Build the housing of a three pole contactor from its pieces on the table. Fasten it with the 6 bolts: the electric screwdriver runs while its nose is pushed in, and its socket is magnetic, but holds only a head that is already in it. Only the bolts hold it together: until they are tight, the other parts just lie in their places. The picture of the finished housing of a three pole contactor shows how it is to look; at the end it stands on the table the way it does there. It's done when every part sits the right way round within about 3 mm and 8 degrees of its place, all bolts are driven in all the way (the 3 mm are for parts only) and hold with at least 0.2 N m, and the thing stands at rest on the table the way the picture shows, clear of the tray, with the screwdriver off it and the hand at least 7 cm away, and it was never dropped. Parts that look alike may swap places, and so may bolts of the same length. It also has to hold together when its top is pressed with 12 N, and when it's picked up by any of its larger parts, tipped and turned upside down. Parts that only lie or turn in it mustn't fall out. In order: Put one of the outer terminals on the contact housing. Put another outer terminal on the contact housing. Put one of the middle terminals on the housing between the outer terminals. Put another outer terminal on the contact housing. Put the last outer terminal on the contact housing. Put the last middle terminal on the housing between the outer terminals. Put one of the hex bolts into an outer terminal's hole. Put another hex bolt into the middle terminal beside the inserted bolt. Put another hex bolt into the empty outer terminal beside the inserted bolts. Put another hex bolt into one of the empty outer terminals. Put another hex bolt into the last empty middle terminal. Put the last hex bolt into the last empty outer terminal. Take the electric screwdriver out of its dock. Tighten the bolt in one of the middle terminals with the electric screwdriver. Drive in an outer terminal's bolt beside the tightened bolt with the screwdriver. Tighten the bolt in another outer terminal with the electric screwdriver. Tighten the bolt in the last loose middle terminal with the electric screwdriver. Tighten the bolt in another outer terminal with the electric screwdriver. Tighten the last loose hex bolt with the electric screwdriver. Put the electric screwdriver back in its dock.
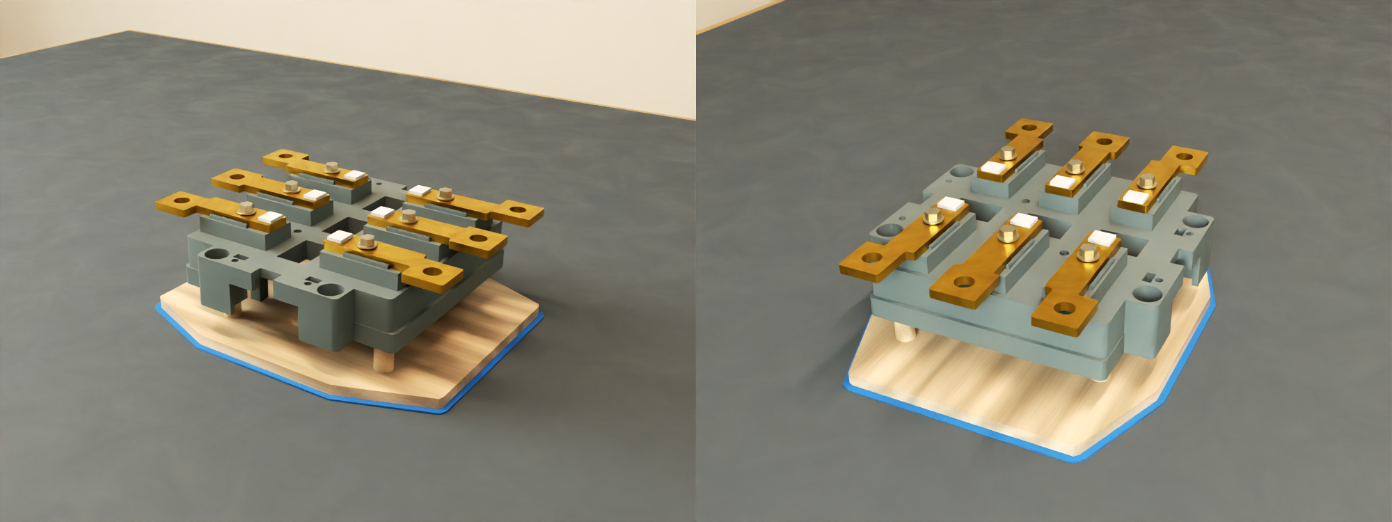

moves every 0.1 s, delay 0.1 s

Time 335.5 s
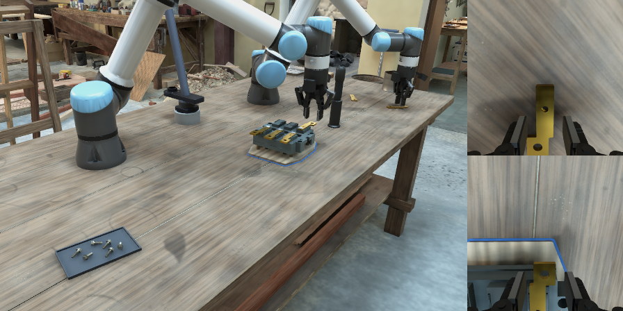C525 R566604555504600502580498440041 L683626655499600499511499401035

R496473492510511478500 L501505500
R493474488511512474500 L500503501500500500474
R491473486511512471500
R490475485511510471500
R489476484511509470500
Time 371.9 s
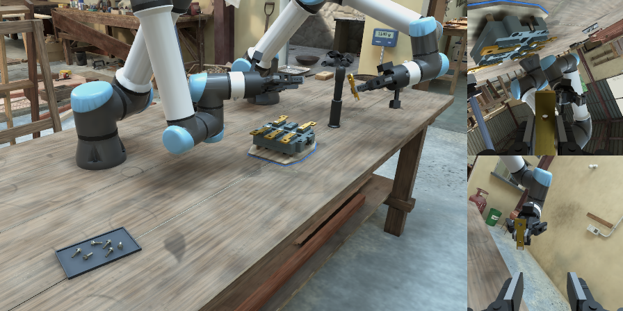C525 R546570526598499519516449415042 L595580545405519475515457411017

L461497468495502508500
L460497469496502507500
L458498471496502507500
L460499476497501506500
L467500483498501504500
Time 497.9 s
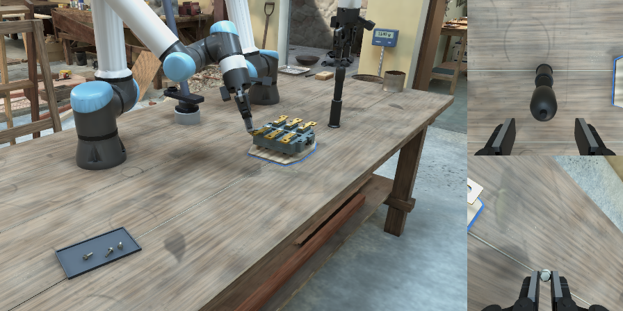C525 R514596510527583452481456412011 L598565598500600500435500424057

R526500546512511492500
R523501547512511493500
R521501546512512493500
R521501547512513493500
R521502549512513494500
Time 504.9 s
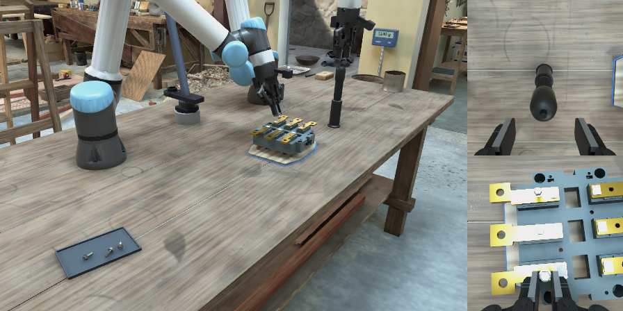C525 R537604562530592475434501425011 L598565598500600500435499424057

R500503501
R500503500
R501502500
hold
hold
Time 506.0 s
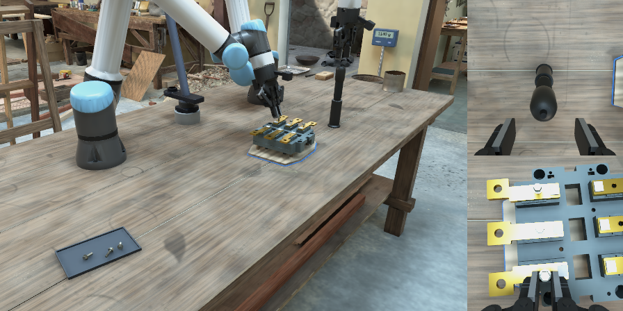C525 R537605562529592475434500425011 L598565598500600500435499424057

R500501500
hold
R500502500
R500503500
R500504500
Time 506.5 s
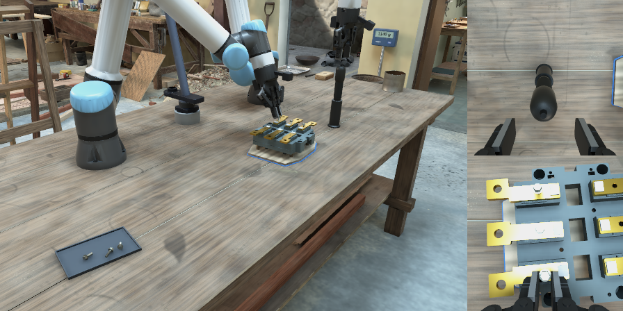C525 R538606562529592475434500425011 L598565598500600500435499424057

R500503501
R500503501
hold
R500501500
hold
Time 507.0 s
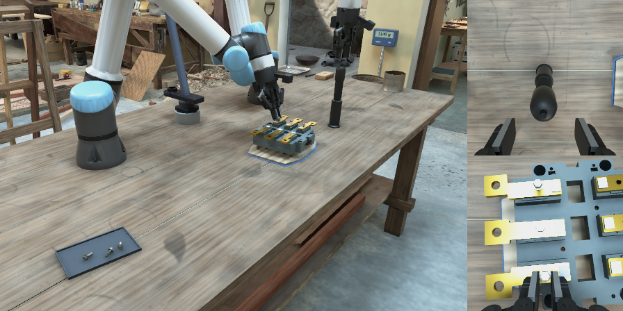C525 R538608562529592475434500425011 L598565598500600500435499424057

R499501500
R499500499
hold
R500501499
hold
R500501500
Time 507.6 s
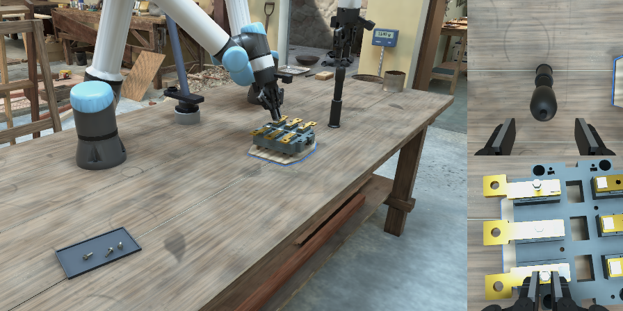C525 R537608562529592475434501425011 L598565598500600500435499424057

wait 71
R500501500500500500514
R500501500500500500509
R500500500
hold
hold
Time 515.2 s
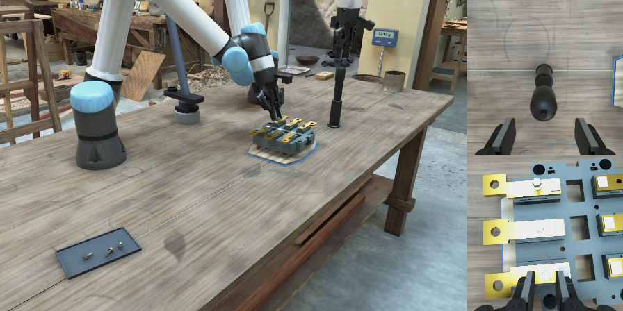C525 R537608562529592475434501425020 L598565598500600500435499424057

R500498500
R500496500
R500491500
R497486496501501501505
R490484487501503504500
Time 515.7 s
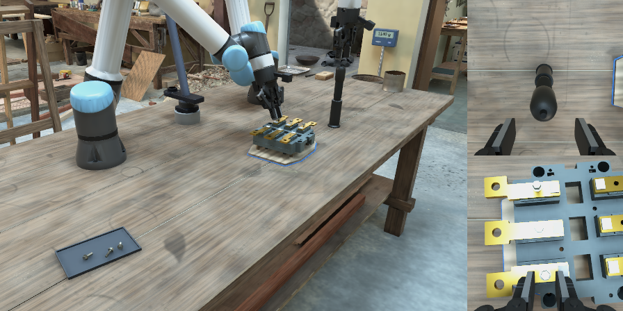C525 R537605562529592475434501425020 L598565598500600500435499424057

R484484478501504506500
R478488469501506508497
R473492461501508510500
R470495457502509511500
R470495457503508511500
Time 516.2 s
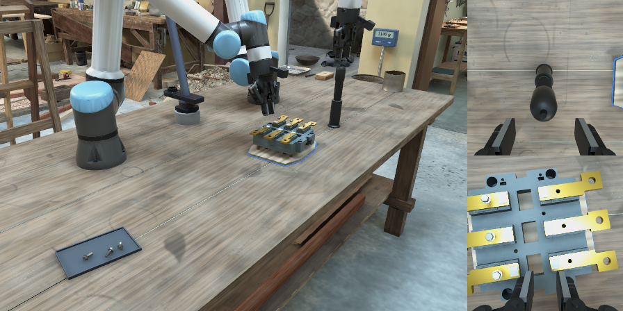C525 R526599547515596476427494432022 L598565599499600500435499424057

R469497456504509511500
R470499457505509511500
R470500457505509511500
R470500457505509510500
R471499458506509509500
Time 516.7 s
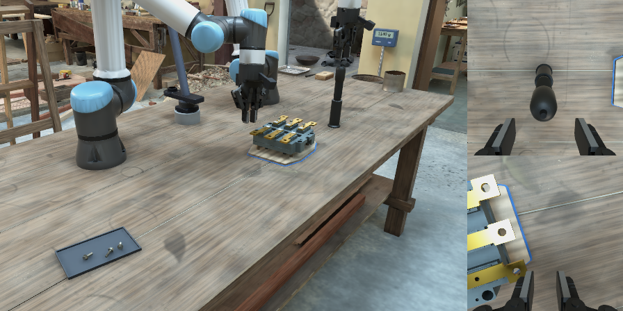C525 R509598523493599484419485443022 L598565598499600499435499424057

R471499457507509509500
R471499458508509509500
R471498458508510508500
R471498458508510508500
R471499458509510507500
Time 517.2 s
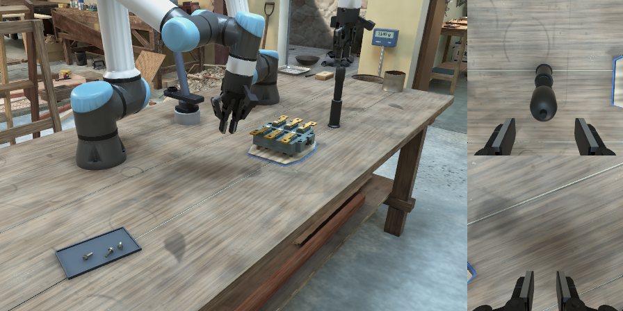C525 R493597501479598502412482455022 L598565599499600499435499424057

R471502458509510506500
R471503457509510506500
R471503458510510505500
R471503458510510504500
R471504459510510504500
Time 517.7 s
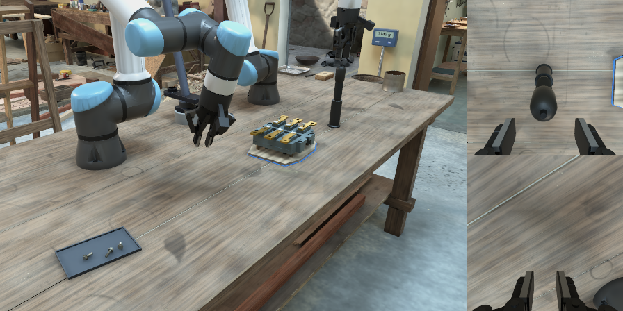C525 R479598481473594522408481467022 L598565598500600499435499424057

R472504458510510503500
R472504456511511502500
R472504457511511501500
R472505457511511501500
R473505457511511500500
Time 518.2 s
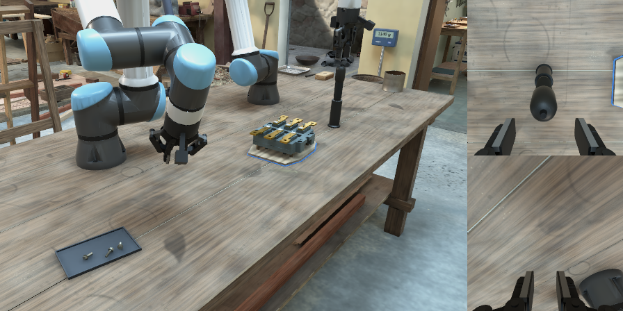C525 R463600459477586545403483482022 L598565598500600499435499424057

R473507456511511499500
R472508456510512498500
R471509457510512498500
R471509458510512497500
R473510458510512496500
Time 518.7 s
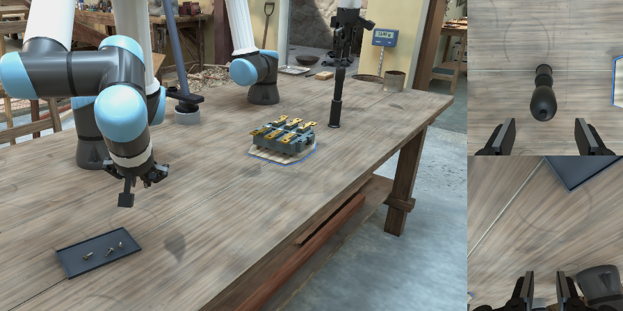C525 R446604433494575566401489503022 L598565599500600499435499424057

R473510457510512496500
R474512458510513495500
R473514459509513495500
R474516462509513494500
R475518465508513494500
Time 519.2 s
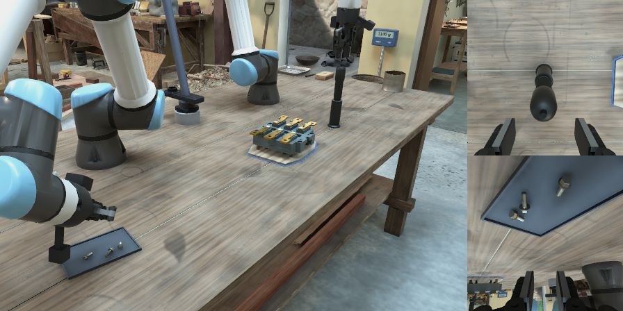C525 R432609413515563576403495523022 L598565599499600499435499424057

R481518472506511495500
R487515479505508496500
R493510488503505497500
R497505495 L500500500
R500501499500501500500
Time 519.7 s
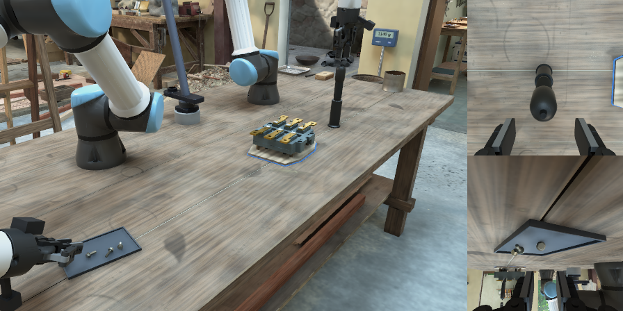C525 R423617400533552578408500539022 L598565598500600500435499424057

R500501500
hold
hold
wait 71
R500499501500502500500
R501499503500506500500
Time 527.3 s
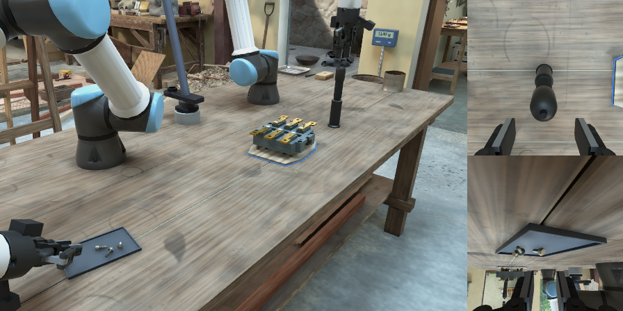C525 R422617399534552578408500540022 L598565598500600500435499424057

R501498507499513500500
R501497511499521501500
R500497515499527501500
R500499517499531500500
R499500516499531500500
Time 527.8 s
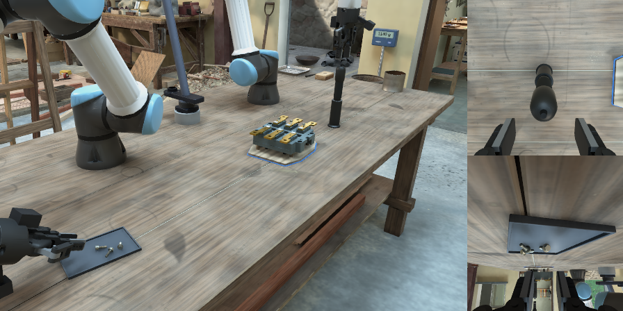C525 R423617405558553561428500569022 L598565599499600500435499424057

R499502513500527499500
R499503509500520499500
R500502506500512500500
R500500503499506500500
hold
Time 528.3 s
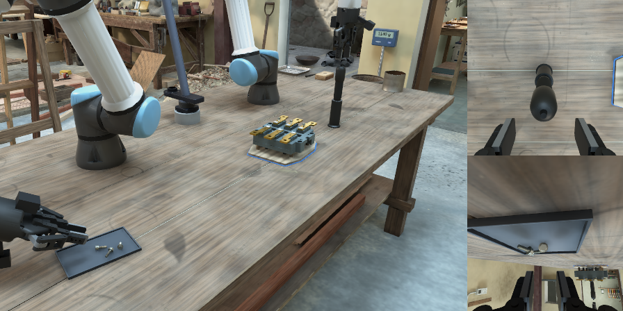C525 R423618410577552537457500590022 L598565599499600500435499424057

R499500500500500500500
R500500500
hold
hold
hold
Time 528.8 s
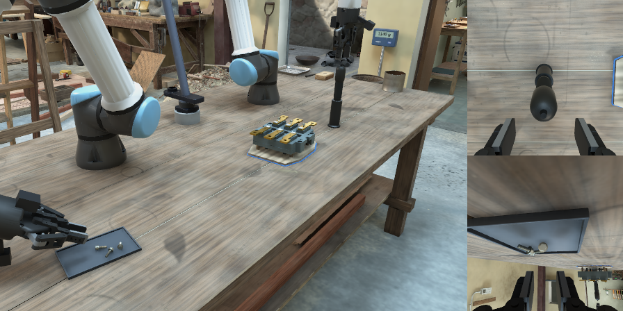C525 R423617410578552535458501591022 L598565599500600500435499424057

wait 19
R500501500500500500494
R503503501
R507507503500501500500
R511511504
R513515505500501500500
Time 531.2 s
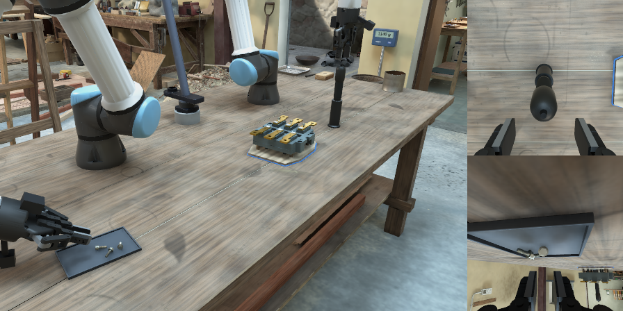C525 R426620411578552534459501591016 L598565599500600500435499424057

R510514504
R506511503
R502505500
R501503500
hold
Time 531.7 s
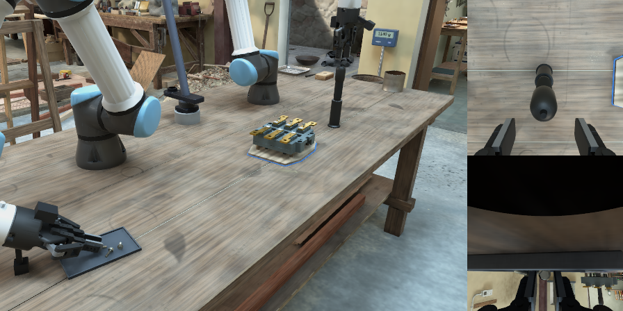C525 R429625412578552534460501591016 L598565599500600500435499424057

R500500500
R500499500500500500492
R500500500
hold
hold
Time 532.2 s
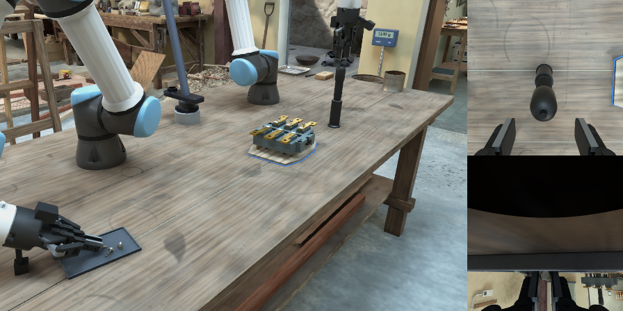C525 R429625412578552534460501591011 L598565599500600500435499424057

hold
R500500500500500500496
R500500500500500500504
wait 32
R500498500
R500495500
R502488502499498501500
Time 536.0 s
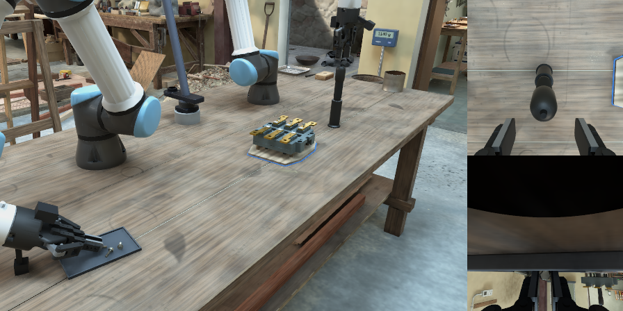C525 R429625412578552534460501591011 L598565599500600500435499424057

R506480507497494502500
R512474514495489504500
R519472523494484505500
R525473530492481506500
R529476535491479506500
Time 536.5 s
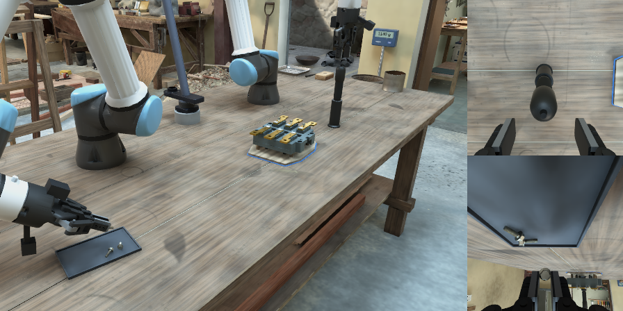C525 R435613420567560543443505582011 L598565598500600500435500424057

R531480536490478506500
R534483537490478506500
R534486535489479505500
R533487536489480505500
R532488536489480504500
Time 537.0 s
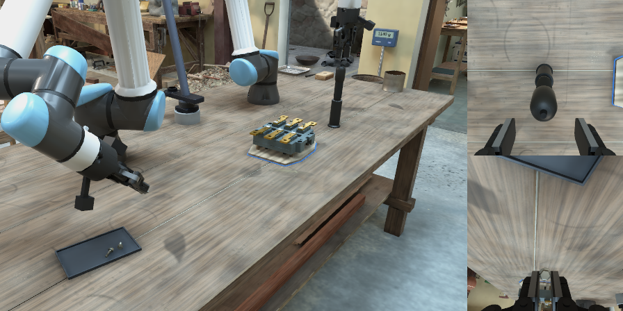C525 R453603439541576551415510552011 L598565598500600500435500424057

R532489536489480503500
R533490537488480503500
R533491538488481502500
R533493537488481501500
R535495536488481501500
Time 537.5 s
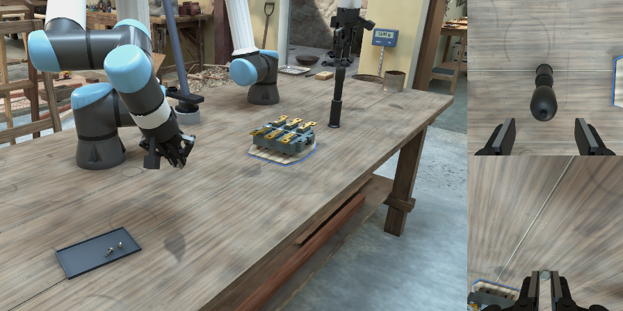C525 R471598459517588544402512515011 L598565598500600500435500424057

R536496537488481500500
R536497537488482499500
R535497536488482498500
R534498535488482498500
R535499536488482497500
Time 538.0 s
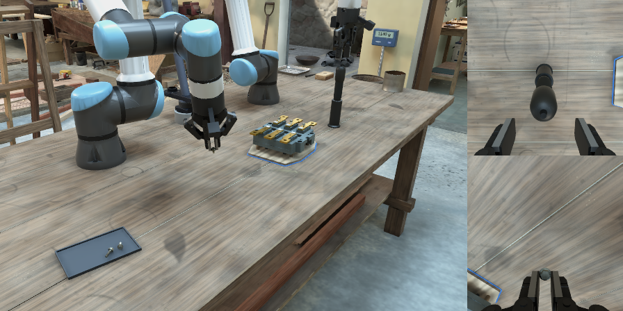C525 R491596478504596526403510478011 L598565599500600500435500424057

R535499536488482496500
R534499536488483496500
R535499537488484495500
R536500538489484494500
R537500539489483494500
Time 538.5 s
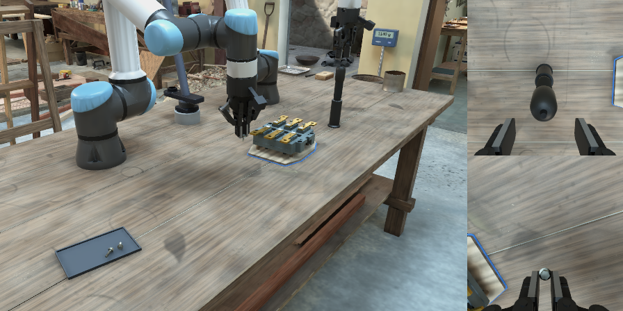C525 R508595496504600506414506449011 L598565599500600500435500424057

R536501537490484494500
R537503537490484493500
R536505536490484492500
R535506536491484491500
R533507532492485491500
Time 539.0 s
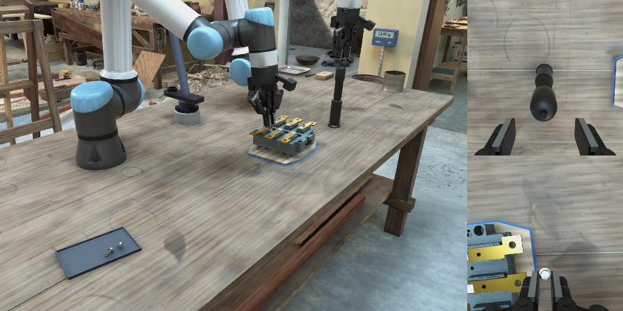C525 R530596518517598487437501423011 L598565598500600500435500424057

R529511528493487492500
R521514520495491494500
R513515511497495496500
R506513504499498497500
R502508501
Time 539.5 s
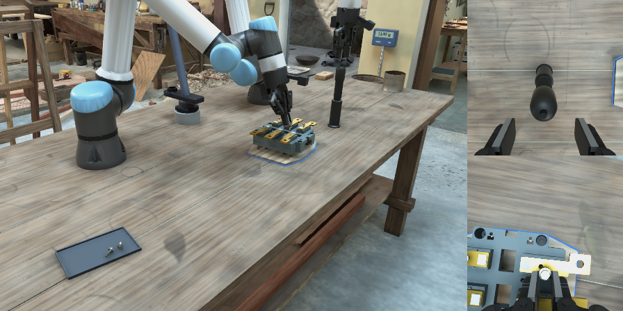C525 R542602529529594482451498413011 L598565598500600500435500424057

R500505500
hold
R500500499
hold
hold
hold
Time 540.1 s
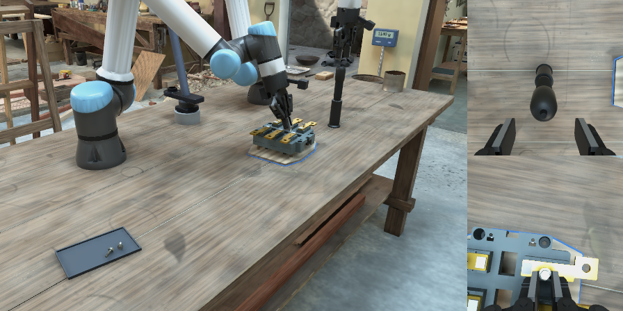C525 R542604529530594482451499413011 L598565599500600500435499424057

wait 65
R500502501
R500504501501500501500
R500504501
R500502500
R500502500
hold
